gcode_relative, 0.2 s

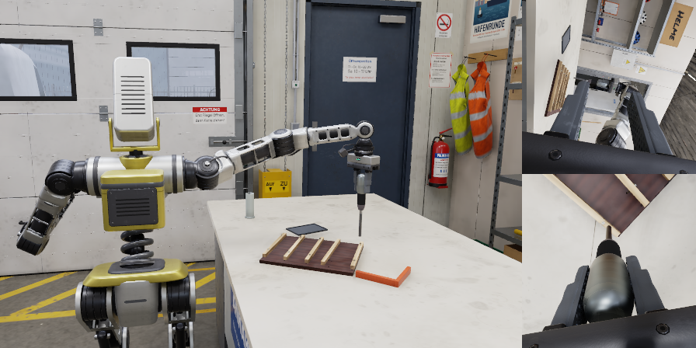R 26 -769 990, 0 0 -100, 92 38 0, 35. L 399 72 971, 0 -100 0, 0 0 100, 40. Base. Camera -1332 -133 1301, 97 -19 -17, -19 -98 0

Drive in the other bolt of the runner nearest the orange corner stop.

T1 G91 G1 X-3.0 Y-0.2 Z-3.2 A0.0 B0.0 C0.0 S25.2
